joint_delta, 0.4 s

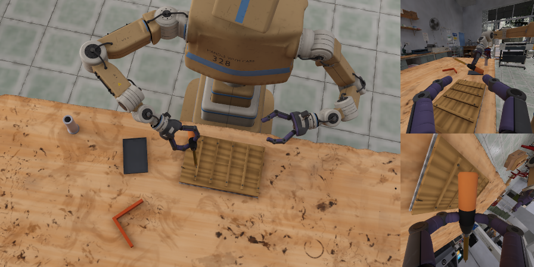R joints 98 55 -99 114 -34 17 41, 410 -117 140, 12 79 -61, -50 58 65, 23, tips 0 -21 130, 0 19 130. L joints 1 39 13 136 -54 16 150, 338 142 212, 36 -93 -1, -93 -36 0, 58, tips 0 38 146, 0 -37 147. Torso joints 386. Base. Camera 995 -35 1742, -37 -4 -93, -16 99 2

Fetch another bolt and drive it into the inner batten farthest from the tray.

R401505522536640452702485t500513493i500479487 L498500501499501504498499t500500500 B500500500
